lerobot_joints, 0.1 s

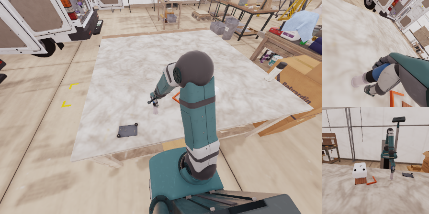R joints -12 26 122 0 -4, 545 116 136, -7 -6 -100, 96 26 -8, 55, tips 15 11 124, 24 80 126, 6 83 125. Torso joints 619. Base. Camera 13 161 801, 59 -10 -80, -17 -99 0
{"j1.pos": -12.0, "j2.pos": 25.5, "j3.pos": 122.0, "j4.pos": -0.1, "j5.pos": -4.2, "grip.pos": 57, "thumb_x.pos": 15.1, "thumb_y.pos": 11.4, "thumb_z.pos": 124.2, "index_x.pos": 23.8, "index_y.pos": 80.1, "index_z.pos": 125.6, "middle_x.pos": 6.0, "middle_y.pos": 82.7, "middle_z.pos": 124.9, "t1.pos": 618.5, "forward.pos": 0.0, "left.pos": 0.0, "turn_left.pos": 0.0}

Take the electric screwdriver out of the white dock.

{"j1.pos": -12.0, "j2.pos": 26.2, "j3.pos": 122.1, "j4.pos": -1.0, "j5.pos": -4.1, "grip.pos": 50, "thumb_x.pos": 15.1, "thumb_y.pos": 15.4, "thumb_z.pos": 124.2, "index_x.pos": 23.8, "index_y.pos": 78.2, "index_z.pos": 125.6, "middle_x.pos": 6.0, "middle_y.pos": 77.7, "middle_z.pos": 124.9, "t1.pos": 618.6, "forward.pos": 0.0, "left.pos": 0.0, "turn_left.pos": 0.0}
